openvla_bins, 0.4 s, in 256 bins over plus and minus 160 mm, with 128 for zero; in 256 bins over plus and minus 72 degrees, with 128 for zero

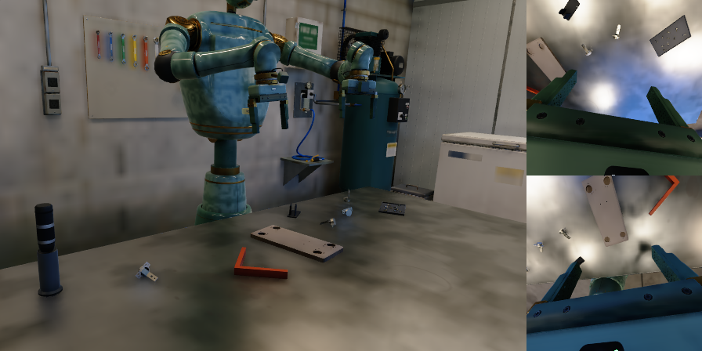R 22 -141 1138, 9 98 17, -71 18 -68, 110. L 336 -215 1394, -1 99 12, 96 -2 29, 110. Base. Camera 447, 4 -98 -21

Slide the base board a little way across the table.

133 118 147 131 119 136 255 128 128 128 128 128 128 255 128 128 128
